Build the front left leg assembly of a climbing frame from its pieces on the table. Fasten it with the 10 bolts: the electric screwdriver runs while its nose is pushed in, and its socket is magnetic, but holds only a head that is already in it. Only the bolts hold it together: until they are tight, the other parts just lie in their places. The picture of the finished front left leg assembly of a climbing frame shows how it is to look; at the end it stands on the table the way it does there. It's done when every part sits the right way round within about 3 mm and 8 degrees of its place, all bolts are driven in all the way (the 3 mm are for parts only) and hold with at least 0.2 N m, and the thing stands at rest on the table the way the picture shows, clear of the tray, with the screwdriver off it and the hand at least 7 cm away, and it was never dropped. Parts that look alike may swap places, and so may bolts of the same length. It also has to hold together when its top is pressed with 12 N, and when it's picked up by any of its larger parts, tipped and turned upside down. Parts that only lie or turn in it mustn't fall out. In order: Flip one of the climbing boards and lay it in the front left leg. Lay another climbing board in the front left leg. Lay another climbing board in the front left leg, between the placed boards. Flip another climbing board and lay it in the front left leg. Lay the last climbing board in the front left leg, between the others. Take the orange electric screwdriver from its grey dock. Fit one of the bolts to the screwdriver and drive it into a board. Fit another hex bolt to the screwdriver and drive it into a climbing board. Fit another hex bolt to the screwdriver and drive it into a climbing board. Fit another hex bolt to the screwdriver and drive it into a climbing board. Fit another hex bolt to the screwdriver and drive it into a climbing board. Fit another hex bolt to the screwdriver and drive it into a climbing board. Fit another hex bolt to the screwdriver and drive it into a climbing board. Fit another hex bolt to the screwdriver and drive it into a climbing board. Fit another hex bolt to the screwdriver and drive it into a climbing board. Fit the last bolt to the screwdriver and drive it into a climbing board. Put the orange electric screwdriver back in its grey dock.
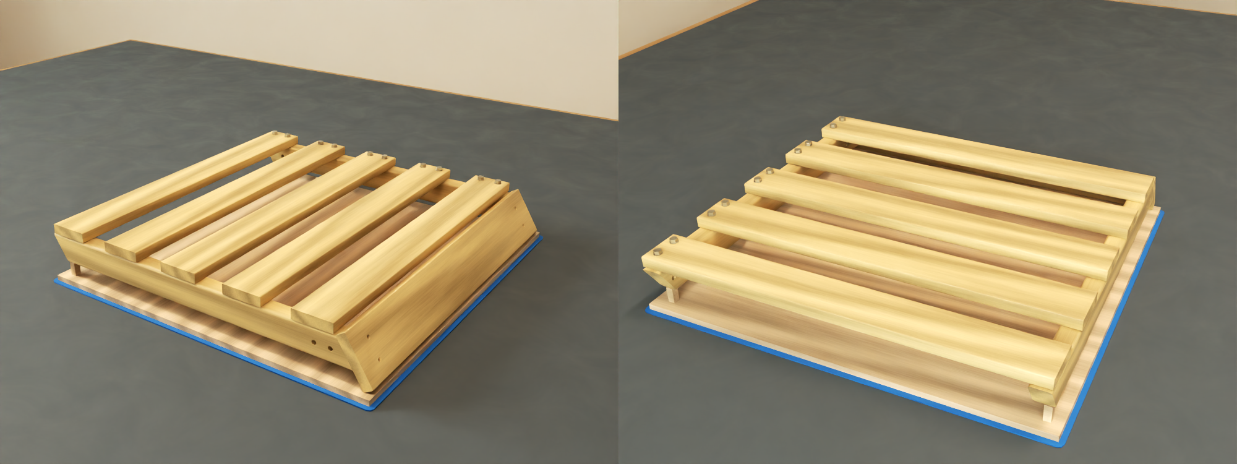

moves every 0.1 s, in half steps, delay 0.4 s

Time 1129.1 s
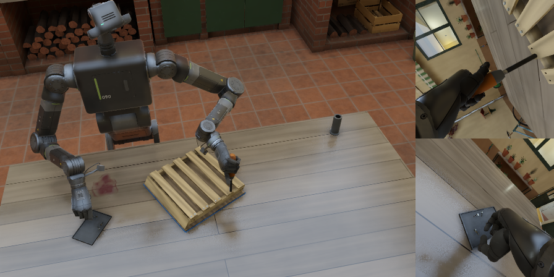C543 R365846509501600497528497404002t518534607i518560608m507544574r490540566l479539560e305817589 L526805528593533483522488597000t565404578i522470571m506472561r489473554l472461569e516787634

hold
hold
hold
hold
hold
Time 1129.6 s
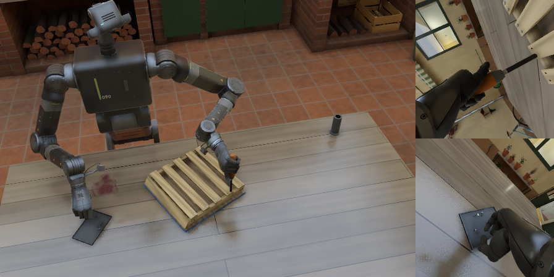C543 R365846509501600497528497404002t518534607i518560608m507544574r490540566l479539560e305817589 L526805528593533483522488597000t565404578i522470571m506472561r489473554l472461569e516787634

hold
hold
hold
hold
hold
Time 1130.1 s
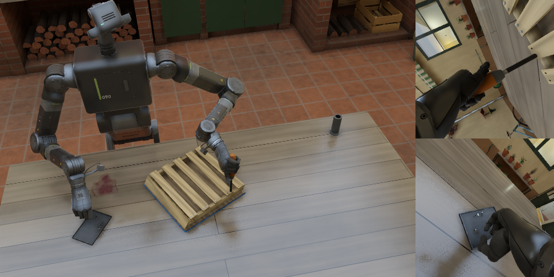C543 R365846509501600497528497404002t518534607i518560608m507544574r490540566l479539560e305817589 L526805528593533483522488597000t565404578i522470571m506472561r489473554l472461569e516787634

hold
hold
hold
hold
hold
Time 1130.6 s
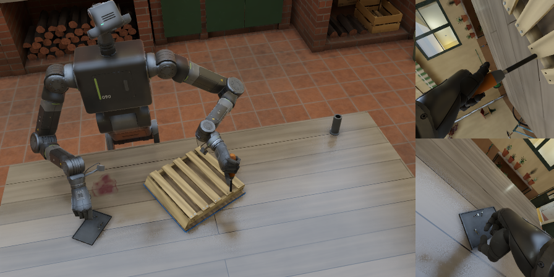C543 R365846509501600497528497404002t518534607i518560608m507544574r490540566l479539560e305817589 L526805528593533483522488597000t565404578i522470571m506472561r489473554l472461569e516787634

hold
hold
hold
hold
hold
